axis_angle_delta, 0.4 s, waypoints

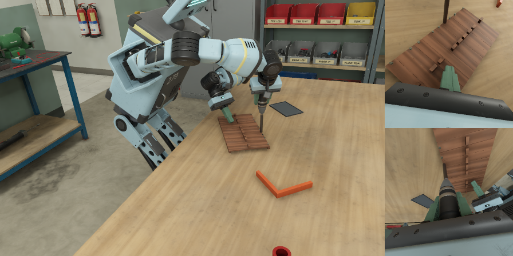R 549 -95 156, -23 40 -89, -86 -51 0, 36. L 399 -58 27, 59 -34 -73, -50 -87 0, 0. Base. Camera 847 -1253 674, -42 78 -47, 89 44 -7

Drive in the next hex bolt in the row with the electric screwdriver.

right position: 0.0 0.0 -0.6; rotation: 0.69 -0.69 0.21 0.2; gripper: 0.0
left position: 0.0 0.0 -0.7; rotation: 0.51 0.86 0.00 0.9
base: 0.0 0.0 0.0
